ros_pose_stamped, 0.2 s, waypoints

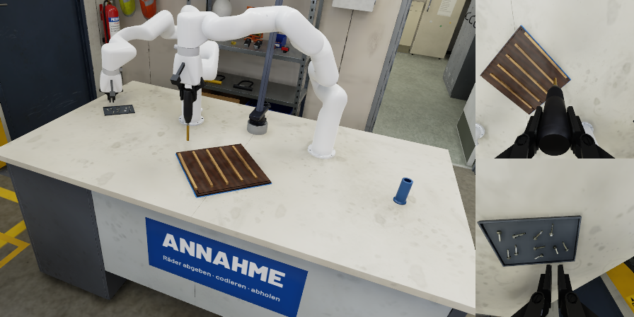R 148 -735 71, -15 -21 -97, 65 -76 7, 8. L 415 -163 298, 1 0 -100, 0 -100 0, 35. Camera 1533 415 805, -81 -26 -52, -35 93 7
right_pose: {position: {x: 0.1476, y: -0.7349, z: 0.0707}, orientation: {x: 0.931, y: 0.341, z: -0.106, w: 0.075}}
right_gripper: {position: 0.0084}
left_pose: {position: {x: 0.4148, y: -0.1635, z: 0.2984}, orientation: {x: -1.000, y: 0.002, z: -0.004, w: 0.001}}
left_gripper: {position: 0.0346}

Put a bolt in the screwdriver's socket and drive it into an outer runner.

right_pose: {position: {x: 0.1477, y: -0.7454, z: 0.0422}, orientation: {x: 0.871, y: 0.467, z: -0.135, w: 0.072}}
right_gripper: {position: 0.0092}
left_pose: {position: {x: 0.4147, y: -0.1627, z: 0.2997}, orientation: {x: -1.000, y: 0.002, z: -0.004, w: 0.001}}
left_gripper: {position: 0.0000}
